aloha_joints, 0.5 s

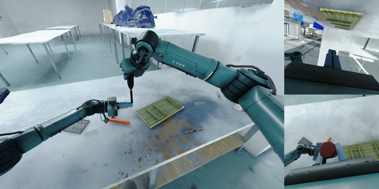R joints 92 20 -73 89 -114 76 39, 588 4 1068, 57 31 -76, 48 -88 0, 30. L joints 60 31 -74 68 -23 44 82, 577 9 901, 17 -98 -11, 99 17 0, 2. Torso joints 343. Base. Camera 117 -9 1288, 82 -8 -57, -10 -99 0
[1.043, 0.533, -1.291, 1.186, -0.404, 0.772, 1.439, 0.02, 1.602, 0.357, -1.272, 1.546, -1.989, 1.325, 0.682, 0.27, 0.343, 0.000, 0.000, 0.000]

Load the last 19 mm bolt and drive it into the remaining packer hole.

[1.039, 0.529, -1.291, 1.181, -0.404, 0.773, 1.434, 0.15, 1.599, 0.358, -1.275, 1.548, -1.992, 1.323, 0.683, 0.00, 0.343, 0.000, 0.000, 0.000]
